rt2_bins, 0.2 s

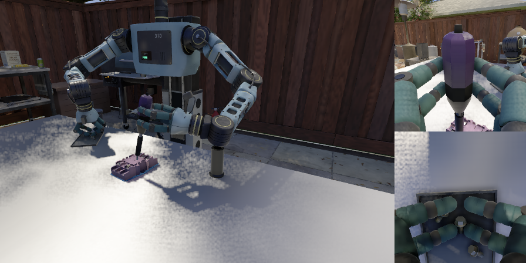R 388 -150 3, -21 -16 -96, -61 80 0, 7, tips 19 -11 109, 19 12 109, -19 12 109, -19 -11 109. L 517 287 194, 40 -90 18, -91 -41 -1, 27, tips 19 20 130, 19 -23 131, -19 -23 131, -19 20 130. Base. Camera 998 734 375, -82 -47 -34, -50 87 1

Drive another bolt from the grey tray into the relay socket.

0 129 129 128 128 128 128 241 128 128 128 128 128 128 128 128 128 128 128 128 128 128 128 128 128 128 227 128 128 128 128 128 128 128 128 128 128 128 128 128 128 128
